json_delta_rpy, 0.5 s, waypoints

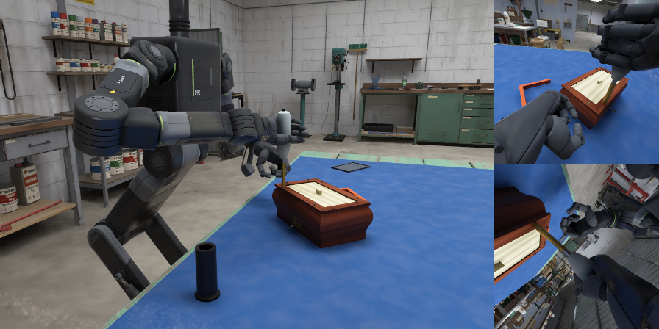R 421 -92 233, 85 52 -8, -53 83 -19, 0, tips 18 67 115, 21 78 126, 5 42 121, -12 59 120, -28 65 108. L 320 -41 95, 17 -65 -74, -97 -26 0, 2, tips 17 -34 107, 18 -59 108, 6 -43 74, -10 -40 66, -21 -39 59. Base. Camera 632 -1066 401, -35 91 -24, 93 36 -1

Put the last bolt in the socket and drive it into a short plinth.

{"right": {"position": {"x": -1.3, "y": 0.4, "z": 20.1}, "rotation": {"roll": 0.3, "pitch": 0.1, "yaw": -0.1}, "thumb": {"thumb_x": 1.3, "thumb_y": 18.8, "thumb_z": -12.5}, "index": {"index_x": -0.6, "index_y": -5.0, "index_z": 0.0}, "middle": {"middle_x": 1.0, "middle_y": -7.0, "middle_z": -4.0}, "ring": {"ring_x": 0.1, "ring_y": 0.4, "ring_z": -0.2}, "little": {"little_x": 0.3, "little_y": -0.3, "little_z": 0.0}}, "left": {"position": {"x": -0.6, "y": 0.1, "z": 0.0}, "thumb": {"thumb_x": 0.0, "thumb_y": -0.1, "thumb_z": 0.0}, "index": {"index_x": -0.1, "index_y": 0.0, "index_z": -0.1}, "middle": {"middle_x": -0.2, "middle_y": 0.1, "middle_z": 0.2}, "ring": {"ring_x": 0.0, "ring_y": 0.0, "ring_z": 0.5}, "little": {"little_x": 0.3, "little_y": 0.1, "little_z": -0.7}}, "base": {"forward": 0.1, "left": 0.1, "turn_left": 0.0}}
